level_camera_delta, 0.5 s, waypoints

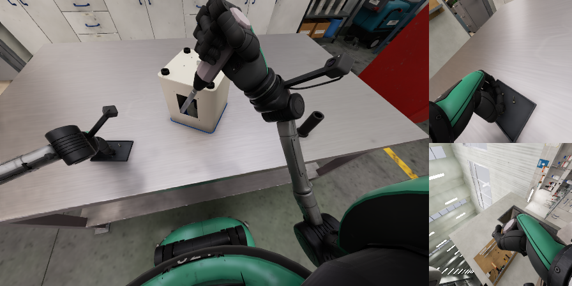R -21 61 213, -76 -46 -46, -28 -41 87, 0, tips 36 65 102, 20 36 71, 5 35 71, -9 30 69, -21 28 67. L -340 445 242, 9 98 17, 88 0 -47, 0, tips 18 -41 105, 19 -54 107, 7 -44 65, -10 -42 58, -21 -40 53. Base. Camera 442, 4 85 53, 100 -5 0

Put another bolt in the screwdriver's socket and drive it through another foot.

R500499500500500500500t497509494i501506482m500506482r498508477l498512477 L500494499500500500500t500497499i501505498m500499498r500499498l500499499 B500500500
